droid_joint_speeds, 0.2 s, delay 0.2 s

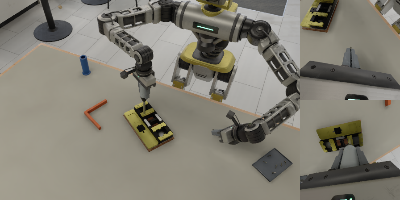R joints 92 40 -89 105 -88 92 -85, 429 -146 942, 0 -1 -100, -50 -87 0, 38. L joints 51 53 -62 86 -66 80 -105, 412 194 834, -25 -67 -70, -84 51 -19, 2. Torso joints 379. Base. Camera 1163 249 1799, -61 -30 -74, -45 89 0

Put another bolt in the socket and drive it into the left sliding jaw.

[-0.01, 0.00, -0.01, 0.00, -0.01, -0.01, 0.00, 0.75, -0.18, -0.39, -0.06, -0.05, 0.57, -0.33, 0.21, 1.00, 0.005, 0.000, 0.000, 0.00]
